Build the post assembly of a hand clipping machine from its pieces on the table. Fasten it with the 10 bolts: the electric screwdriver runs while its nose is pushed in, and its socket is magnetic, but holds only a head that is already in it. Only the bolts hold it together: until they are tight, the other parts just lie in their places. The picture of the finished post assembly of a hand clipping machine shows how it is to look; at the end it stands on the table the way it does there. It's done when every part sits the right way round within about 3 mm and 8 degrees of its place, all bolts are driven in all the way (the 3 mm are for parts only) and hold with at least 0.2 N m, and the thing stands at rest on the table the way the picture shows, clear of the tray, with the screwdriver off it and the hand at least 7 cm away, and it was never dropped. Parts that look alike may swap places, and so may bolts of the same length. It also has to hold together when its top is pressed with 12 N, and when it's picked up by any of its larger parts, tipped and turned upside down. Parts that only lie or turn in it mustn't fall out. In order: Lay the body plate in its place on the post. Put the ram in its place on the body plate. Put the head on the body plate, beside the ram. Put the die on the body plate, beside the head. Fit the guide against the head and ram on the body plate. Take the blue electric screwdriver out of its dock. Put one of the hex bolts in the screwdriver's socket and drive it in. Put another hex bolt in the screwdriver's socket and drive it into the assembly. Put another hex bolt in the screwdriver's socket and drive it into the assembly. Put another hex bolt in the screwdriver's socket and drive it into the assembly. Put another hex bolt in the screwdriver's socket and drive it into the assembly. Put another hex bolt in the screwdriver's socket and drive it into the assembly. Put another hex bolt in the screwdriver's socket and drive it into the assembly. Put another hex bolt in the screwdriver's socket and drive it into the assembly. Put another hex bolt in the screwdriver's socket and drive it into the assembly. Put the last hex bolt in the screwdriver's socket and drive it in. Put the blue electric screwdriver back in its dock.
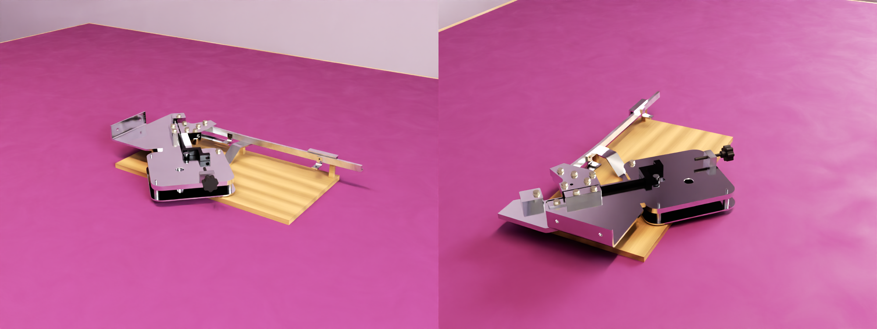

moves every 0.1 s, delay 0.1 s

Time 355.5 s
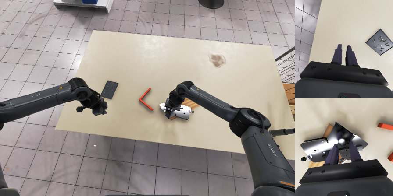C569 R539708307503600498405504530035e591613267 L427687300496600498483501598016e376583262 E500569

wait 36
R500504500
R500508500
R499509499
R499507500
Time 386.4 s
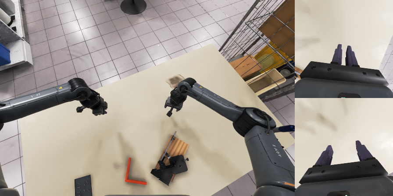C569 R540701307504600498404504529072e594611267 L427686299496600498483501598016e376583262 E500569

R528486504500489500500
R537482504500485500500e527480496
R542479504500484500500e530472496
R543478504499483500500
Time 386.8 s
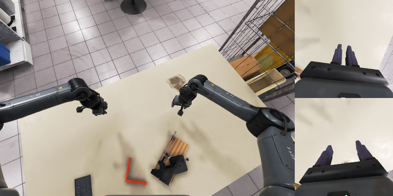C569 R554695309504600499401504511072e603605265 L427687299496600498483501598016e376583262 E500569

R543479504499482500500
R543480504500483500500
R543480505500483500500
R543480506499482500500e520477491
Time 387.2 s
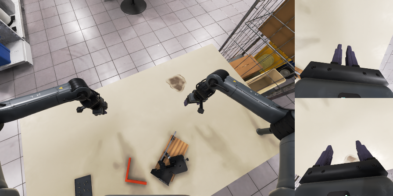C569 R573686311504600500401504485072e615596260 L427687299496600498483501598016e376583262 E500569

R542479508499483500500e518472494
R541478508500483500500
R542479507500483500500
R542481507500483500500
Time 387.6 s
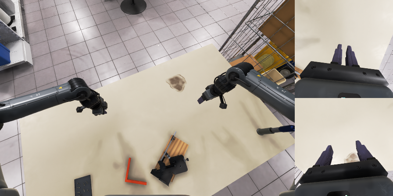C569 R592676314504600500409504459072e623585257 L427686299496600498483501598016e376582262 E500569

R543480507500482500500
R543479507500482500500
R544479507500483500500
R544480506500484499500
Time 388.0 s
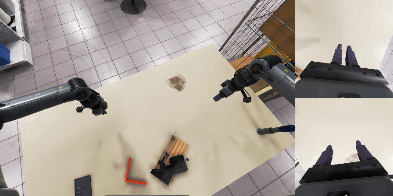C569 R611667318504600501423504436072e628579252 L427686299496600498483501598016e376582262 E500569

R544482503500485499500e505485496
R545483497499487500500e506482494
R545483492500490500500e508480491
R545486487500494500500e509480488
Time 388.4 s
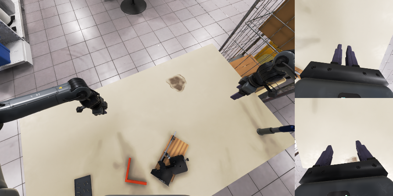C569 R631659319503600502438503421072e630572250 L427686299496600498483501598016e376582262 E500569

R543490483
R541494477500502499500
R540495472500505499500
R541497469500506500500
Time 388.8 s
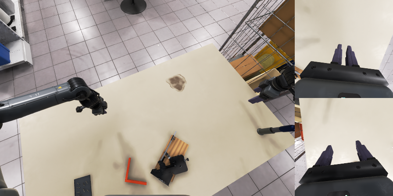C569 R650654310504600502440504420072e635566243 L427685299496600498483501598016e376582262 E500569

R540498469500506500500
R538499470500506500503
R537498472500506500500e506496484
R537497473500507500500
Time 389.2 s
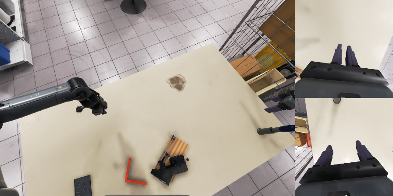C569 R667653297503600502432503426072e639566233 L427686299496600498483501598016e376582262 E500569

R538497472500507500500
R538498469499506499503
R539498468500506499495
R538499470500506500500
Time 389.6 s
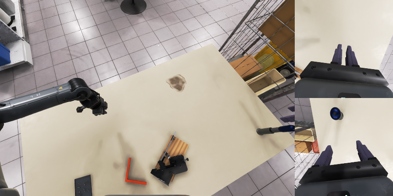C569 R684653283504600501426503433075e641566227 L427687299496600498483501598016e376583262 E500569

R535500472500506500500
R529501478500505500505
R521501484500504499500
R512499491
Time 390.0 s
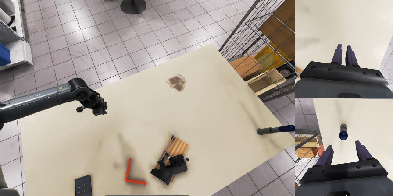C569 R698653272504600501420503440070e641568229 L427687299496600498483501598016e376583262 E500569

R505499495
hold
hold
hold
hold
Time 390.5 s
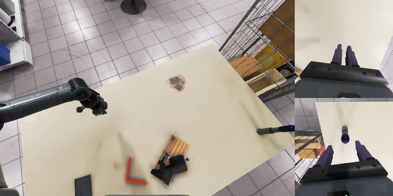C569 R700653270504600501420504441070e640568229 L427687299496600498483501598016e376583262 E500569

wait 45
R500502500500500500503
R499506498
R499514497500500500491
R499526497
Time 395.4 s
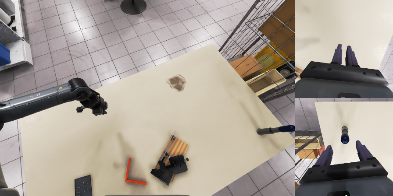C569 R700655270504600501420504441073e641568228 L427687299496600498483501598016e376583262 E500569

R498535499500500500485
R498540499
R500541500500500500492
R501538501e489524519
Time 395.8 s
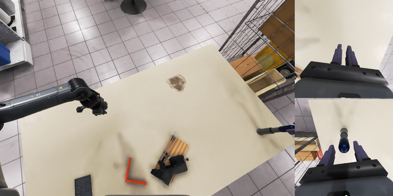C569 R699671269504600500420504441055e639574231 L427687299496600498483501598016e376583262 E500569

R501531503500500500497
R501521502
R500512501
R501504499
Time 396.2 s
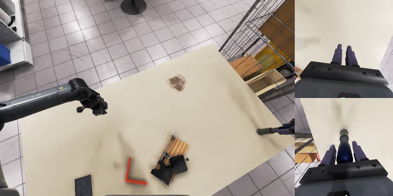C569 R699683270504600500420503441052e634585239 L427687299496600498483501598016e377583262 E500569

R501501500
hold
hold
R500500500500500500460
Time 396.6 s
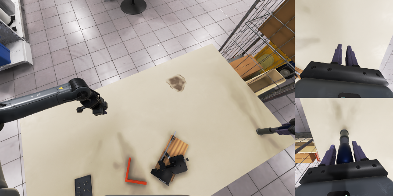C569 R700684270504600500420503441052e634586239 L427687299496600498483501598016e376583262 E500569

R500500500500500500460
R500500500500500500460
hold
R500499500500500500462
hold
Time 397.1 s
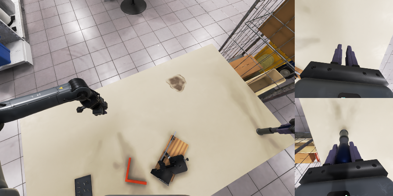C569 R699684270503600500420503441035e634586239 L427687299496600498483501598016e376583262 E500569

hold
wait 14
R501493501
R501484500
R501471500
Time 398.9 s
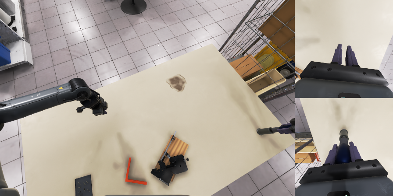C569 R699682270504600500420503441035e634585239 L427687299496600498483501598016e377583262 E500569

R500460500
R499453501
R497452502
R489459508500499500500
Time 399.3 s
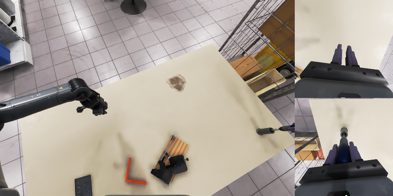C569 R699664270504600500420504441035e639574231 L427687299496600498483501598016e376583262 E500569

R480469515500497500500
R471483523500495501500
R465494529500494501500
R460499532500493500500
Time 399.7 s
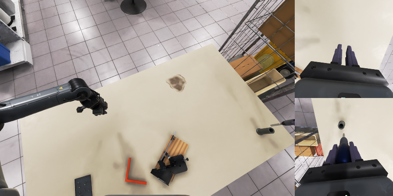C569 R689653278504600501423504436035e642567225 L427687299496600498483501598016e376583262 E500569

R459500532500493500500
R461500531500494501500
R463500531500494501500
R463501531500493500500
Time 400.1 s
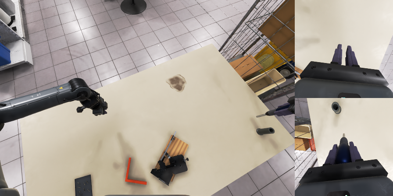C569 R672654292504600501430503429035e641567228 L427687299496600498483501598016e377583262 E500569

R462502531500493500500e493498520
R461502531500494500500
R461502531501494500500
R459502528500493501500
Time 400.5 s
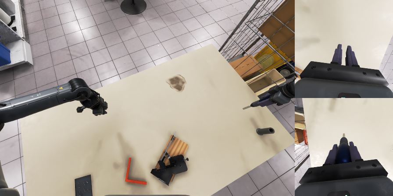C569 R655655305504600501437503422035e638567237 L427687299496600498483501598016e376583262 E500569

R459501525500493501500
R457500522500492500500
R454500517500492500500e491495516
R452500508500492500500e494491511
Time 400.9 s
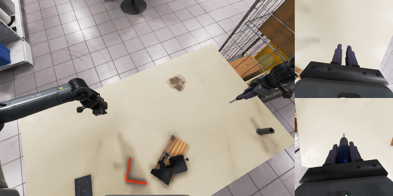C569 R636656316504600502446503416035e633568246 L427687299496600498483501598016e376583262 E500569

R453499500500492500500
R453500493500492501500
R452502488500492501500
R453502486500492500500e499499502
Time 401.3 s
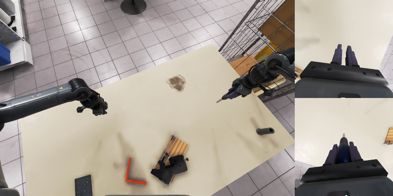C569 R615657315503600502457503410035e632567249 L427687299496600498483501598016e377583262 E500569

R453502486500492500500
R453500486500492501500
R453500486500492501500
R453501486500492500500
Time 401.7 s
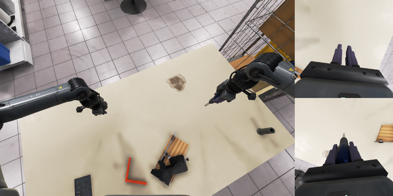C569 R594657309503600503468504405035e630566251 L427686299496600498483501598016e376582262 E500569

R452503485500492500500e486496520
R453503484500493500500e484492521
R458502485500493500500 Le499501500
R470502488499495501500e489501513
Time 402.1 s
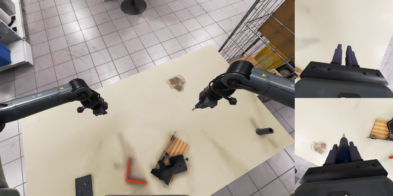C569 R573660303503600504480504402035e625567258 L427688300496600498483501598016e377583262 E500569

R483500493499497501500
R493498499
hold
hold
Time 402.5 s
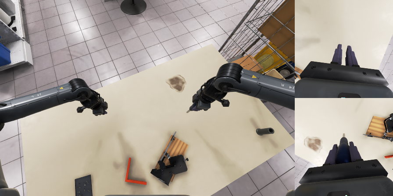C569 R566660300502600503484503401035e621567262 L427688300496600498483501598016e377583262 E500569

hold
hold
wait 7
B496502501
B489506504
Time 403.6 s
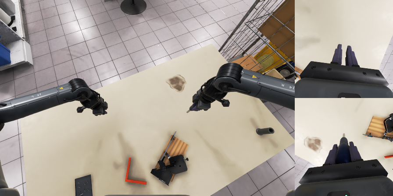C569 R566660300502600503484503401035e621567262 L427687299496600498483501598016e377583262 E500569

B481511507
B473516511
B466520513
R499499499 B460524515
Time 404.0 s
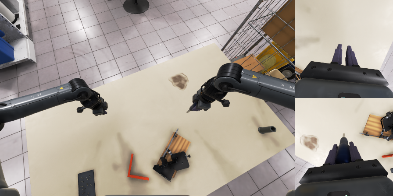C569 R566660300502600503484503401035e621567262 L427687300496600498483501598016e377583262 E500569

B454527518
B449530520
B445532521
B443533521
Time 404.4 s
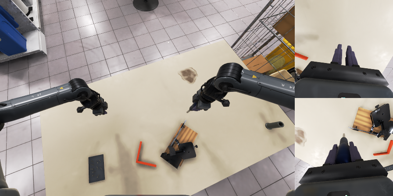C569 R566660300502600503484503401035e621567262 L427687300496600498483501598016e377583262 E500569

B442533522
B441534523
B441533522
B444532521
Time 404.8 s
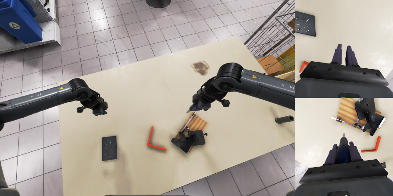C569 R566660300502600503484503401035e621567262 L427687299496600498483501598016e377583262 E500569

B448530520
B452528519
B457525517
B463522514
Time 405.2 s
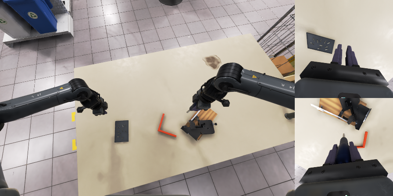C569 R566660300502600503484503401035e621567262 L427687299496600498483501598016e377583262 E500569

B470518511
B478513508
B486508506
B493504503
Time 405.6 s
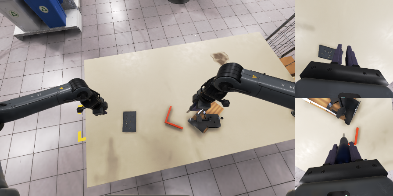C569 R566660300502600503483503401035e622567262 L427687299496600498483501598016e377583262 E500569

hold
hold
hold
hold
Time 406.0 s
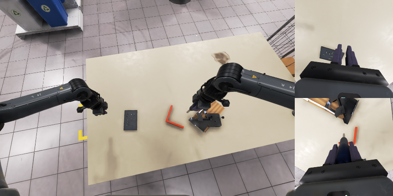C569 R566660300502600503484503401035e621567262 L427687299496600498483501598016e377583262 E500569

hold
hold
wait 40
L501500500500500500504
L505501500
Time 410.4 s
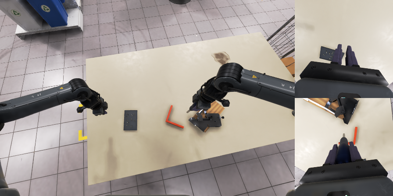C569 R566660300502600503484503401035e621567262 L427687299496600498483501598016e377583262 E500569

L512503499500501501517
L523506498500502503500
L534508496500503503525
L540511494500504504500
